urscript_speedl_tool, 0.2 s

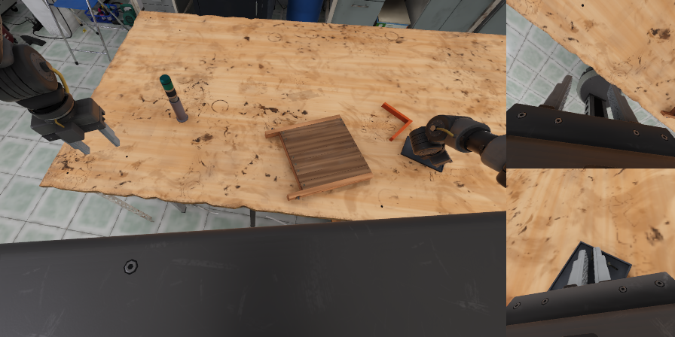R 696 700 393, 78 62 10, 13 0 -99, 11. L -373 452 284, 0 100 0, 95 0 33, 60. Base. Camera 720, 0 90 44, 100 0 0

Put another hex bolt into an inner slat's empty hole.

speedl(in_tool([-0.017, 0.004, 0.013, 0.00, 0.00, 0.00]), a=5) # right
rq_move(229) # right
speedl(in_tool([0.000, 0.000, 0.000, 0.00, 0.00, 0.00]), a=5) # left
rq_move(116) # left
set_base([0.000, 0.000, 0.00])
